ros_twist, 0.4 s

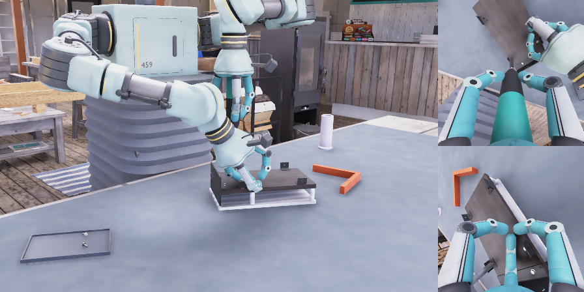R 579 -15 55, 10 60 -79, -12 -78 -61, 11, tips 0 -14 133, 12 7 133, -12 7 133. L 475 -11 194, 0 1 -100, 88 -48 -1, 28, tips 0 23 146, 18 -10 146, -19 -10 146. Base. Camera 1268 -629 389, -78 57 -26, 59 81 1

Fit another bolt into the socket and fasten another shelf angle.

right_twist: {linear: {x: 0.000, y: 0.000, z: 0.000}, angular: {x: 0.00, y: 0.00, z: 0.00}}
right_gripper: {position: 0.015}
right_thumb: {thumb_x: 0.000, thumb_y: 0.000, thumb_z: 0.000}
right_index: {index_x: 0.000, index_y: 0.000, index_z: 0.000}
right_middle: {middle_x: 0.000, middle_y: 0.000, middle_z: 0.000}
left_twist: {linear: {x: -0.003, y: 0.002, z: 0.001}, angular: {x: -0.01, y: -0.02, z: 0.00}}
left_gripper: {position: 0.031}
left_thumb: {thumb_x: 0.003, thumb_y: 0.045, thumb_z: 0.020}
left_index: {index_x: 0.045, index_y: -0.030, index_z: 0.025}
left_middle: {middle_x: -0.054, middle_y: -0.036, middle_z: 0.031}
cmd_vel: {linear: {x: 0.000, y: 0.000}, angular: {z: 0.000}}
